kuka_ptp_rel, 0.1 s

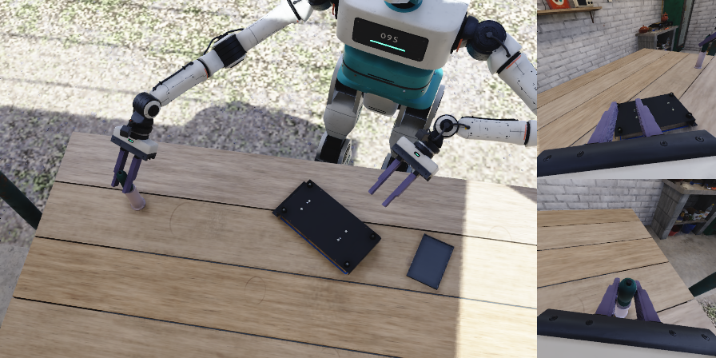R joints 57 40 -18 38 49 -51 -18, 722 -587 164, 73 -10 -68, -14 -99 0, 31. L joints 64 63 -90 139 2 -53 -102, 488 123 215, 82 -38 -42, -42 -91 0, 40. Torso joints 371. Base. Camera 1207 166 1661, -40 -22 -89, -41 91 -4

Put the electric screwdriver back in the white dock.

R: PTP_REL {A1 0.05, A2 -0.03, A3 -0.01, A4 -0.13, A5 0.02, A6 0.04, A7 -0.08}
R: GRIP(20.6)
